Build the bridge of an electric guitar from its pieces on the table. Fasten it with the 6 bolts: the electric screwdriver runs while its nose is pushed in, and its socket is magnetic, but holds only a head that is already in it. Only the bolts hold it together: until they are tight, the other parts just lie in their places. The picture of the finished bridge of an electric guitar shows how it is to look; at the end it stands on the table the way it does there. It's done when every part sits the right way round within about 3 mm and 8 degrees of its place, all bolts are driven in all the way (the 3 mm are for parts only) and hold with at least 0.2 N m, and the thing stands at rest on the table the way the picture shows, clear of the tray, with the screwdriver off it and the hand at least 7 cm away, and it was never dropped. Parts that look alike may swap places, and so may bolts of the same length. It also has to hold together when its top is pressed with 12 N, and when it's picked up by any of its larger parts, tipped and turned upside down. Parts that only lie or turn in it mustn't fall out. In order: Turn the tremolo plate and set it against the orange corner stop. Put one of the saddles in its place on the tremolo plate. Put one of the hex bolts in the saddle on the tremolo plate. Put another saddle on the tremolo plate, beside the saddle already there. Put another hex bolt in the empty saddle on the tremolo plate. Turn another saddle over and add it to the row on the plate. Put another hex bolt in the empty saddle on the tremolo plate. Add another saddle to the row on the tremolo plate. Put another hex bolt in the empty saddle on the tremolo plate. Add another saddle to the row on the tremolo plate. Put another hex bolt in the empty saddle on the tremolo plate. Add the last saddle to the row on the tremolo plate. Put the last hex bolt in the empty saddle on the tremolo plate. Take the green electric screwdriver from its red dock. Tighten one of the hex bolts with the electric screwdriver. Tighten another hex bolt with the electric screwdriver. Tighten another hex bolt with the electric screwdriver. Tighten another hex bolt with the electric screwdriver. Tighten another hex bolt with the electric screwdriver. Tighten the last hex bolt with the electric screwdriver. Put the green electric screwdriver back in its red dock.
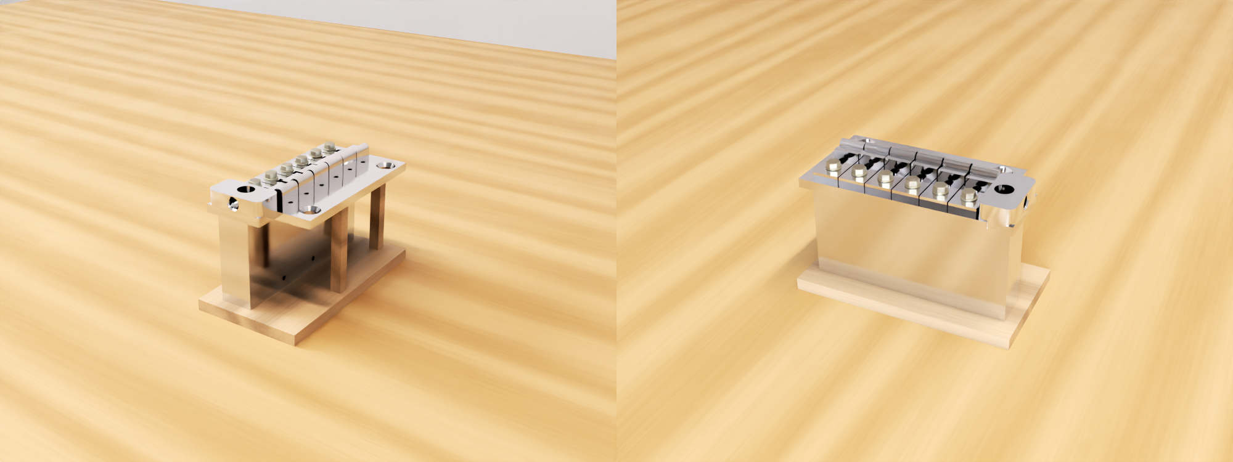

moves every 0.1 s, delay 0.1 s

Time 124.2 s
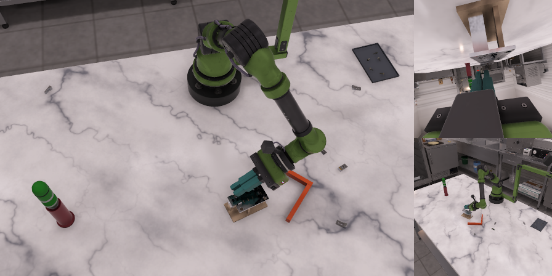C560 R517752357420546462543500410006e520667405

R500505499
R500503500499500501500
R500502500499500503500
R500501500498500504500
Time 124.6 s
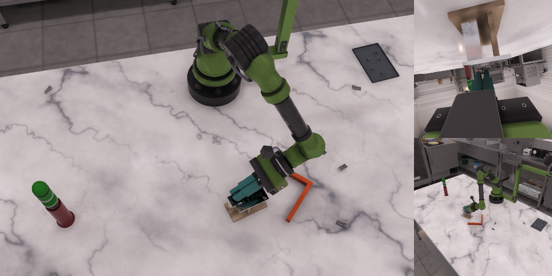C560 R517754356420545461544500410006e521668404

R500501500498500505500
R500500500497500506500
R500500501496500508500
R501500501495500509500
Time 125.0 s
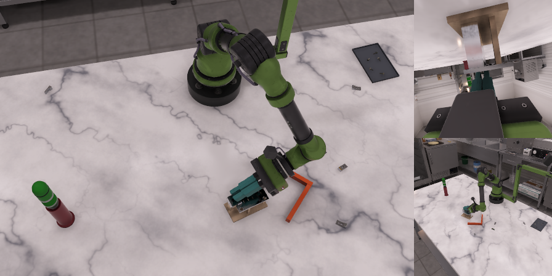C560 R517755356417537460544500410006e525671403

R501499501495500510500
R502499501495500511500
R502500501496500509500
R502501501497500506500
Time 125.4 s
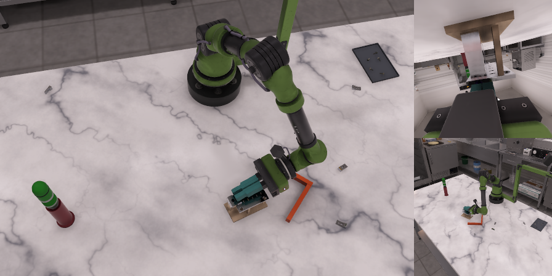C560 R517754356412521457544500410006e533676402

R501501500
hold
hold
hold
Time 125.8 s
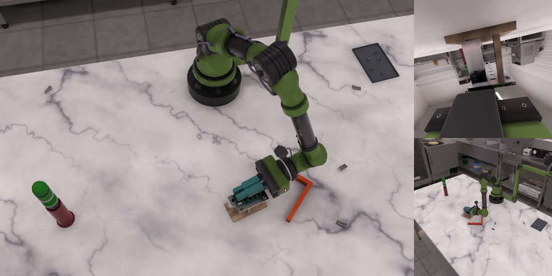C560 R518755357411516457544500410006e536678402

hold
hold
hold
R500500500500500500514
R500500500500500500504
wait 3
